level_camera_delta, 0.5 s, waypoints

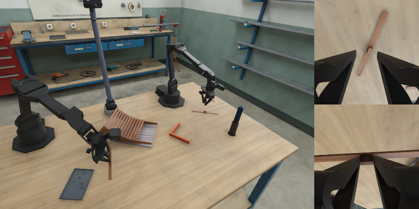R -193 655 545, 35 93 9, -22 -1 98, 17. L 361 660 1057, 0 100 -2, -15 2 99, 32. Camera 751, 2 54 84, 100 -4 0

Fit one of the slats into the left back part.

R568500591499518498490 L555509608501487499500
